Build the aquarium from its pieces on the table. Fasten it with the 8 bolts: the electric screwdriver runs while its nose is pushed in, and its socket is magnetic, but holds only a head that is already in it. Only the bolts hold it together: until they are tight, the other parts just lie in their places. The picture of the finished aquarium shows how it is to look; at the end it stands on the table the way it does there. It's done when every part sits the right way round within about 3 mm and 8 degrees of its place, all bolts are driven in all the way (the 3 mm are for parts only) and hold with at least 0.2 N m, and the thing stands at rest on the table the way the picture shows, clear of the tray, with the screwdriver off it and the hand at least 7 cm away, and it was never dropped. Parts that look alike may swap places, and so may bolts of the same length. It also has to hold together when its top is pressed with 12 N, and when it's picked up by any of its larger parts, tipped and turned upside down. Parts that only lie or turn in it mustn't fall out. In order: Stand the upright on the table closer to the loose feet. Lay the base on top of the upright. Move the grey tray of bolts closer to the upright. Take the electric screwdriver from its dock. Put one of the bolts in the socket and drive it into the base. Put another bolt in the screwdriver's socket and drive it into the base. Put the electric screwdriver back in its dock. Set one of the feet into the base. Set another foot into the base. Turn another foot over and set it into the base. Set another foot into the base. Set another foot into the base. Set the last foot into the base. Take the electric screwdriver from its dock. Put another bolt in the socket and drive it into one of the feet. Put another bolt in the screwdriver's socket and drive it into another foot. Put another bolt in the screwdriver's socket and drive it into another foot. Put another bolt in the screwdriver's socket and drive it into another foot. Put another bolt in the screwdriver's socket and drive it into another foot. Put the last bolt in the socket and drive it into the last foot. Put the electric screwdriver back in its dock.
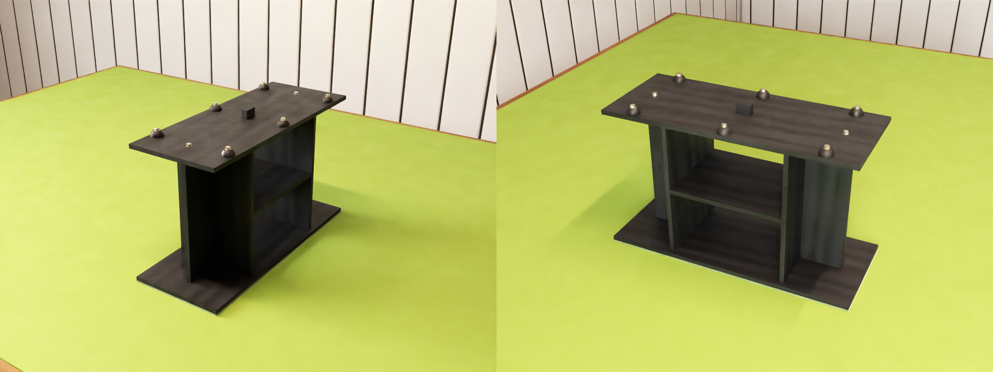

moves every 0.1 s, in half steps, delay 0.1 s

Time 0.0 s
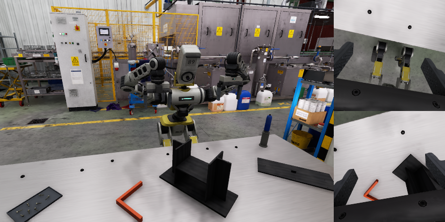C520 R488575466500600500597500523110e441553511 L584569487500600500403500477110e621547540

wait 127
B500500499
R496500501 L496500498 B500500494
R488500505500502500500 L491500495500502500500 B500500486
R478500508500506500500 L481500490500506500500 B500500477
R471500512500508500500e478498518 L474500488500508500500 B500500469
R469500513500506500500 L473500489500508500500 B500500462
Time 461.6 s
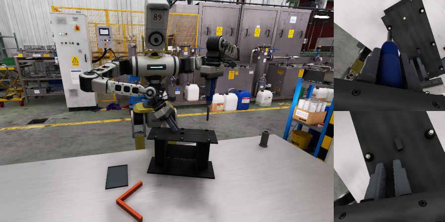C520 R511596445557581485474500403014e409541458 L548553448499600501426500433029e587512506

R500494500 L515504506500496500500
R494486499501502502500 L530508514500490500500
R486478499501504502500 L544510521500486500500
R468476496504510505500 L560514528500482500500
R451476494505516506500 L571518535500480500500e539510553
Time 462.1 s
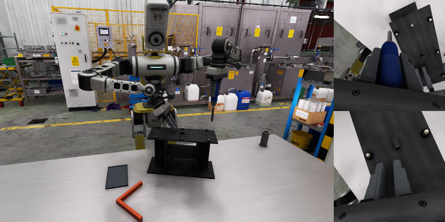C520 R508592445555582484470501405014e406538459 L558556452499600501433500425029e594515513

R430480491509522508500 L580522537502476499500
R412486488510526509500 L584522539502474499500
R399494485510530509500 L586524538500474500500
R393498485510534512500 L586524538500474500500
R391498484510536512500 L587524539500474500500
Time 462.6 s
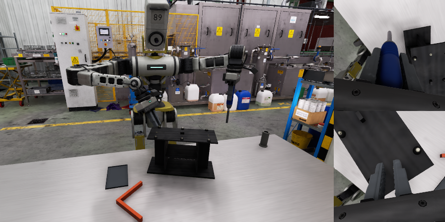C520 R483589441542588478446505416014e389534465 L581563463499600501453501412029e603520530

R391496484509536511500 L589522538500474500500
R391496484506536511500 L589522538500474500500e515510555
R391496484506536511500e442486549 L587522539502474499500
R389498486505536509500 L587522539502474499500
R392498486503534510500 L589524541499474498500
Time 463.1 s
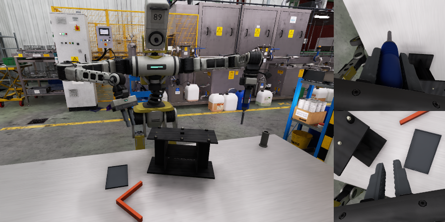C520 R452587437526593472420504440014e371531479 L606569474499600501477501403029e608523544

R407500489502530509500 L587524539499474498500
R426496489499526506500 L587520539500474500500
R445498491499518506500 L587520539500474500500
R464500494501512504500 L587522539502474499500
R482500497 L586524538502474499500
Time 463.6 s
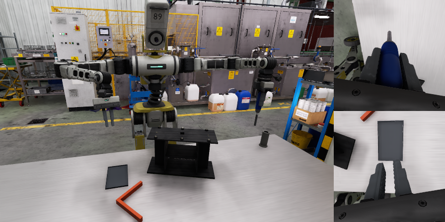C520 R434587434514594469409500459014e364531488 L630576485498600501502501400029e608526552

R494500499500502500500 L583522537500476500500
L572518534499480498500
R500500500 L559514527499482498500
L541510518502486499500
L527506511502492499500
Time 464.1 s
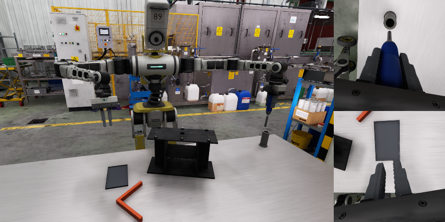C520 R433587434514594469409500460014e364531489 L649581493498600501521501402029e609528552

L515502506
hold
hold
hold
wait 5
L500502500
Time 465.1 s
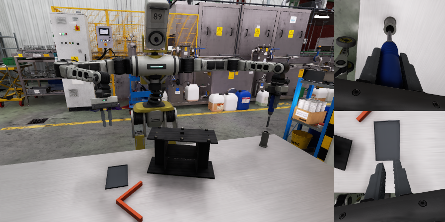C520 R433587434514594469409500460014e364531489 L650582494499600501522501403029e608528551

L500506500
L500514500
L499522498
L499530498
L499538498
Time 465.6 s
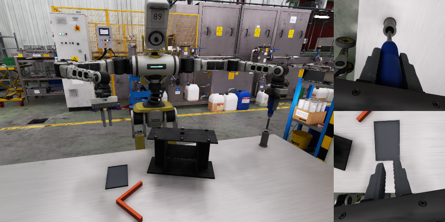C520 R433587434514594469409500460014e364531489 L650587493499600501522501403029e608529551

L500546500
L500550500
L500550500
L500550500
L498546501
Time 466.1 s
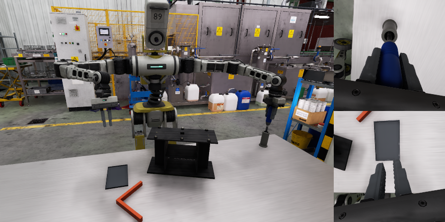C520 R433587434514594469409500460014e364531489 L650601493499600501522501403029e608532549

L498542501
L499536498
L500530500
L501522502
L500514500
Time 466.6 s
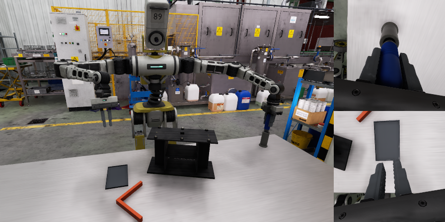C520 R433587434514594469409500460014e364531489 L650611494499600501522501403029e608535547

L499506498
L499502498
L499502498
L499502498498498501523
hold
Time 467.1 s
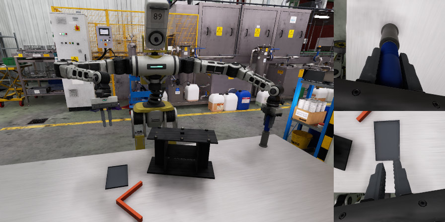C520 R433587434514594469409500460014e364531489 L650612494499600501523501403037e608535547

hold
hold
hold
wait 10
L500494500
L500486500
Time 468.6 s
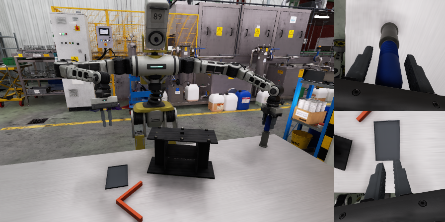C520 R433587434514594469409500460014e364531489 L650612493498600500523501403052e608535547

L500472500
L500460500
L500450500
L500444500
L499440498
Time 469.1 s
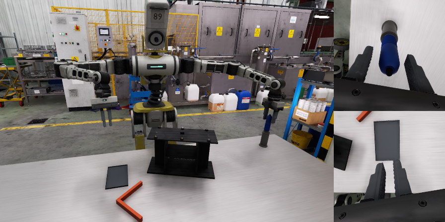C520 R433587434514594469409500460014e364531489 L650600493499600500523500403052e608532550

L500442500
L500448500
L500458500
L500470500
L500482500
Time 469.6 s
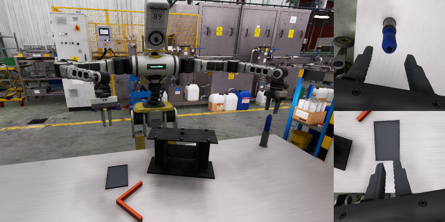C520 R433587434514594469409500460014e364531489 L650587493499600500523501403052e608530551

L500492500
hold
hold
hold
hold
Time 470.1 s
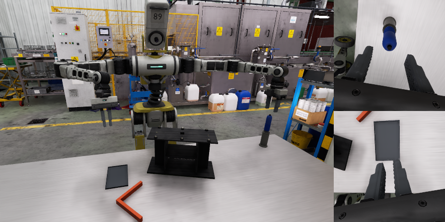C520 R433587434514594469409500460014e364531489 L650586493499600500523501403052e608530551

hold
hold
hold
hold
hold
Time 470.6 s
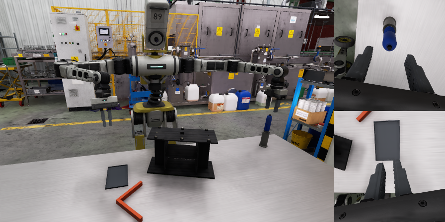C520 R433587434514594469409500460014e364531489 L650586493499600500523501403052e608530551

done
